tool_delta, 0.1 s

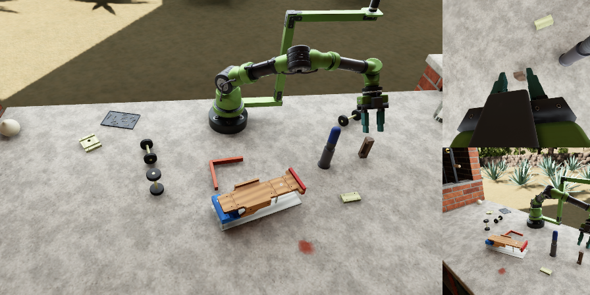R 564 787 869, 9 77 -63, -100 7 -5, 43. Camera 1685, 0 71 70, 100 -1 0

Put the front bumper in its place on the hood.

R499500499496510493500
